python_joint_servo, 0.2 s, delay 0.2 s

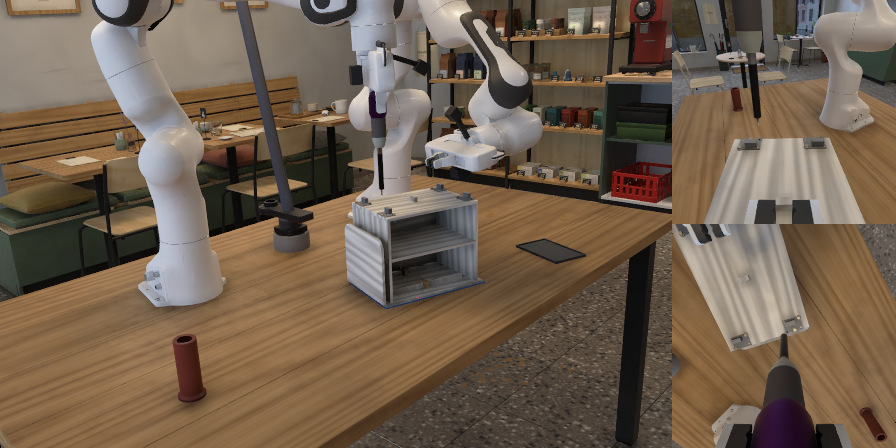R joints 46 -20 -10 126 -3 72 -15, 434 -97 1183, 1 2 -100, 80 -60 -1, 36. L joints 19 7 -6 136 80 87 36, 450 63 1036, -34 -93 -16, -94 34 0, 9. Camera 1324 -1064 1343, -70 65 -30, 69 72 -6
right.servo_j([0.810, -0.345, -0.177, 2.201, -0.052, 1.257, -0.268])
right.gripper.move(0.036)
left.servo_j([0.340, 0.126, -0.107, 2.373, 1.392, 1.520, 0.635])
left.gripper.move(0.009)

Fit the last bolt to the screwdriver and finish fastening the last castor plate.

right.servo_j([0.799, -0.344, -0.181, 2.275, -0.058, 1.186, -0.277])
right.gripper.move(0.027)
left.gripper.move(0.010)
